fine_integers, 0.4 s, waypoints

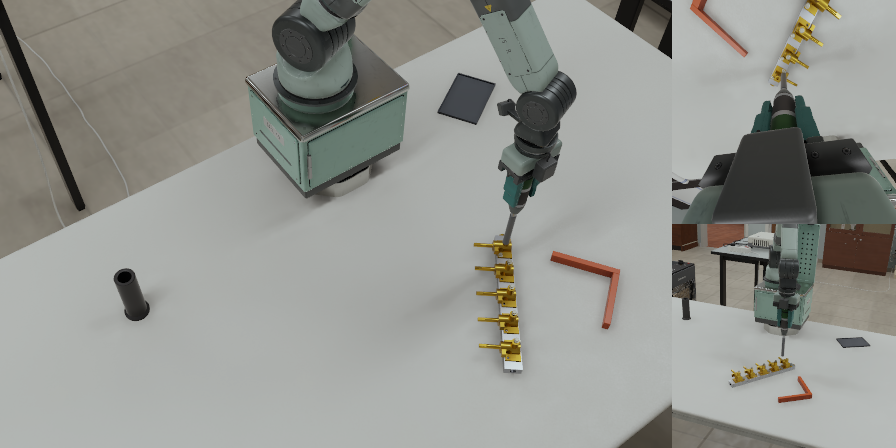R 414 128 216, 0 0 -100, 0 -100 0, 32. Camera 962 -648 1276, -50 35 -79, 57 82 0
41392,12781,21610,-31407,-10,46,3191

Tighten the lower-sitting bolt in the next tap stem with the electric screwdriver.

44372,12692,21747,-31408,-2,35,2198
